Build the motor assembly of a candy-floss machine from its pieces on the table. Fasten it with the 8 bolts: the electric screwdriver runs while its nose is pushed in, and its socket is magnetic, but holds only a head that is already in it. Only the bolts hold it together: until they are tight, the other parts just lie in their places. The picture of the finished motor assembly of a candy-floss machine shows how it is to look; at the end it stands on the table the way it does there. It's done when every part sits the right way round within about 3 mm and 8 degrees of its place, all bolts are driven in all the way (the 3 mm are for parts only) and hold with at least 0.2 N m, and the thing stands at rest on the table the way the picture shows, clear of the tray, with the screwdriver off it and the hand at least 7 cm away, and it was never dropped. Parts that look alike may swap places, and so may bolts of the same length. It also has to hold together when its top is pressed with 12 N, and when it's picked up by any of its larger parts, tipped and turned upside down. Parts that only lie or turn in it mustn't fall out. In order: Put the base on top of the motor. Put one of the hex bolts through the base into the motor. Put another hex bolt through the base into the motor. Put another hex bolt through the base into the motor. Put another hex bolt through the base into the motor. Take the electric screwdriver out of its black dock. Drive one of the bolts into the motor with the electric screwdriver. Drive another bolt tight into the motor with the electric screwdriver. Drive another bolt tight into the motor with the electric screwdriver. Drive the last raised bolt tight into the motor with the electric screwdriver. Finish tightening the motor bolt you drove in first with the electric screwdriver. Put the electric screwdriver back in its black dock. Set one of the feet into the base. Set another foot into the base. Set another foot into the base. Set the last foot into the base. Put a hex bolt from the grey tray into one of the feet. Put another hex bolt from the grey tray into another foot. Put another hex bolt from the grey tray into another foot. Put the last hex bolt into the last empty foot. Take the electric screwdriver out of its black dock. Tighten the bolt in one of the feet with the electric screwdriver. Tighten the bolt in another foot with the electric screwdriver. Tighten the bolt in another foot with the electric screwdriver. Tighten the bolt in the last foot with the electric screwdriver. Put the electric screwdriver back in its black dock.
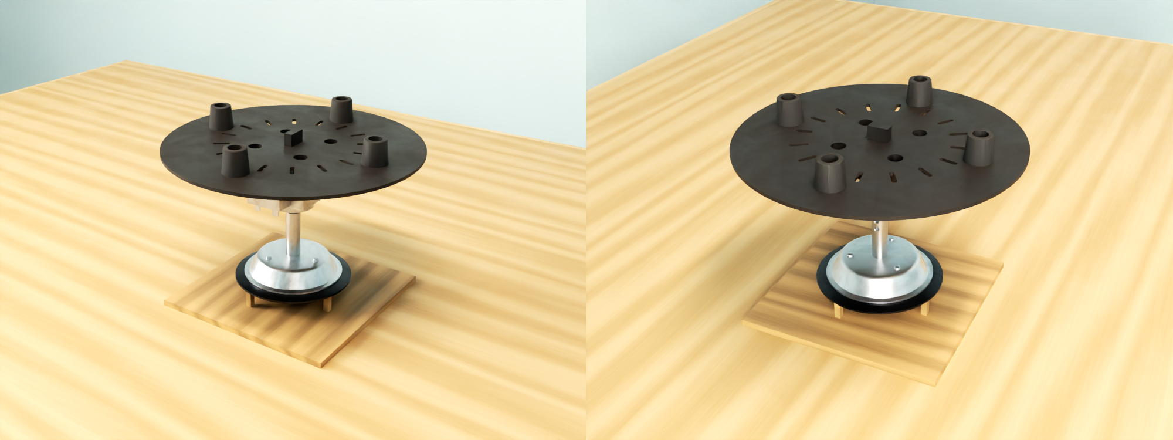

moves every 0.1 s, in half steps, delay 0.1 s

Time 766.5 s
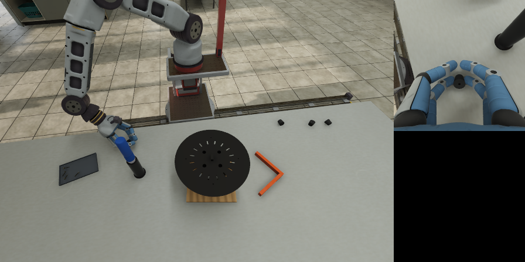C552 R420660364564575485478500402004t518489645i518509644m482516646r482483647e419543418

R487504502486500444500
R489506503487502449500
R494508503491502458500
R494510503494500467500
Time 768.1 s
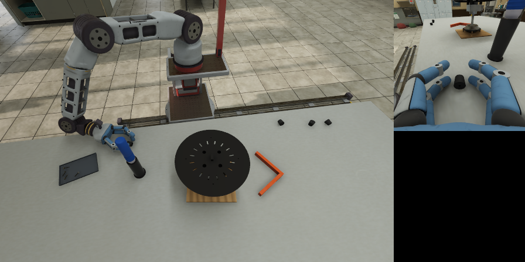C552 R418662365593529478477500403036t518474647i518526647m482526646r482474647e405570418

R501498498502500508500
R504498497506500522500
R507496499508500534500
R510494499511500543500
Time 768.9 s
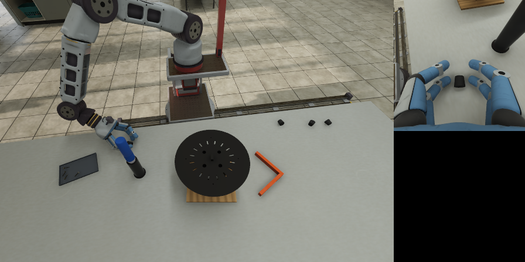C552 R420661364563576485477500403036t518474647i518526647m482526646r482474647e421540418

R513494498516498562500
R513496498516498562500
R511496497514500556500
R509496496512500548500
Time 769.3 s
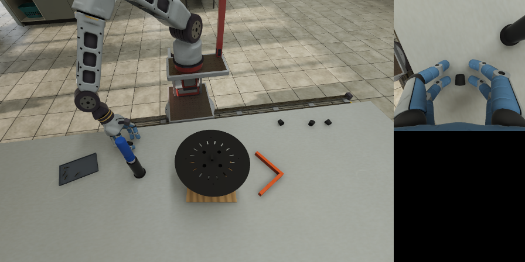C552 R422661364524597495478500403036t518474647i518526647m482526646r482474647e439526417

R506498497509500537500
R505500498507500529500
R503500499505500516500
hold
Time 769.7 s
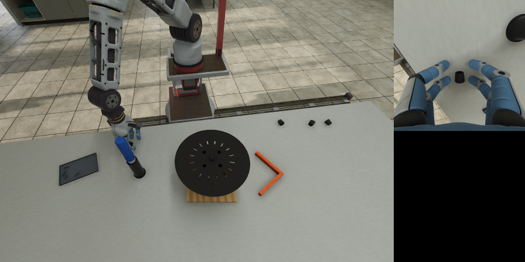C552 R422660364503600499478500402036t518474647i518526647m482526646r482474647e447523416

hold
hold
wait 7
R500500500499500502500
hold
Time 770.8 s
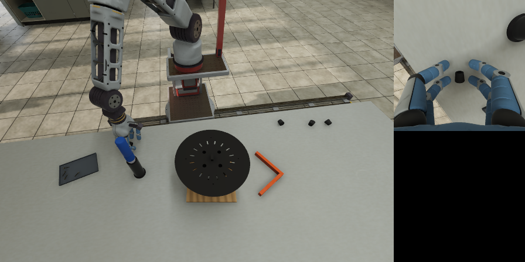C552 R422661364502600499478500403036t518474647i518526647m482526646r482474647e447523416

hold
hold
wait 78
R502502501502498505500
R503504499503498511500
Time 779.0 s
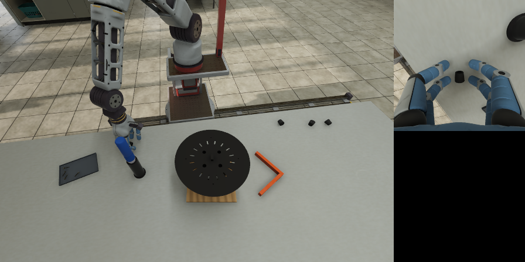C552 R422661364501600500478500402036t518474647i518526647m482526646r482474647e448523416

R504510497503498511500
R503516499
R502518501501500503500
R500518500
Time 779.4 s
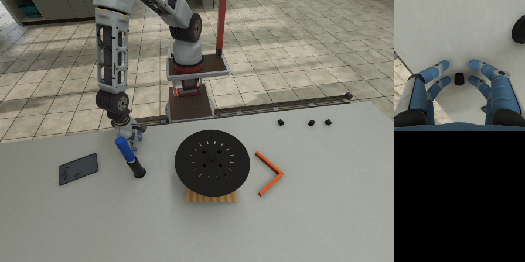C552 R423664364496600501479500402036t518474647i518526647m482526646r482474647e449524414

R500512500
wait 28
Rt500501500i500499500r500501500
R500502500t500505500i500496500m500496500r500505500
Rt500508500i500492500m500493500r500508500
